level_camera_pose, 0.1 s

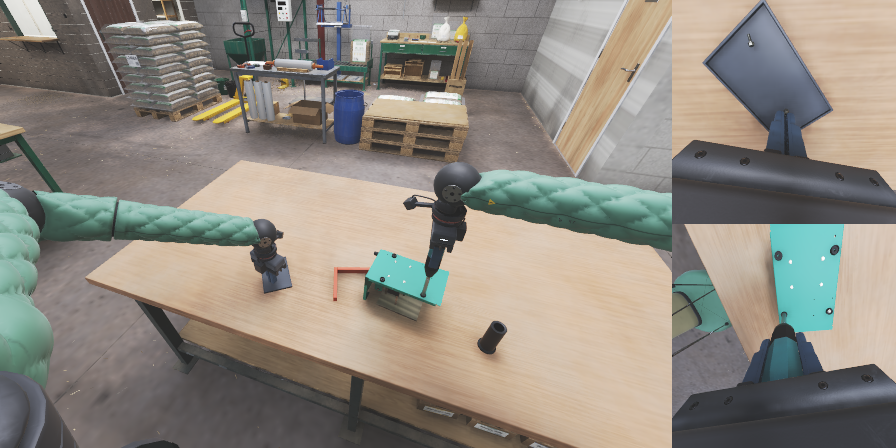R 244 499 484, 1 100 0, 33 0 95, 34. L -217 745 622, 0 100 3, 83 1 -55, 2. Base. Camera 772, 0 63 78, 100 0 0
R561625371501600500533500595034 L446686405500600503583501445002 B500500500

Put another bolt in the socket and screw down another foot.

R560621371500600500533500595000 L454681404505599514585503447005
